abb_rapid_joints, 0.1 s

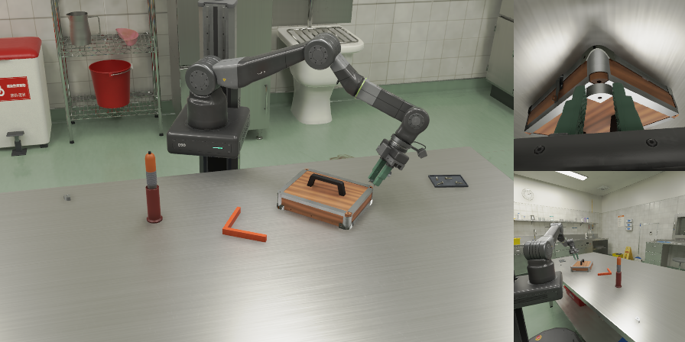R joints -77 78 33 -18 94 -33, 337 598 81, 20 -47 -86, 93 37 1, 27. Torso joints 474. Base. Camera 2076 449 1005, -88 -11 -47, -14 99 1
MoveAbsJ [-76.5,78.0,33.1,-17.7,94.2,-32.7], vmax, fine, tool0;
g_MoveTo 27.4;
Set_torso [473.9];
Set_base [0.0,0.0,0.0];

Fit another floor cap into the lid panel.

MoveAbsJ [-76.6,78.3,32.9,-17.7,93.9,-32.6], vmax, fine, tool0;
g_MoveTo 25.2;
Set_base [0.1,-0.2,0.0];
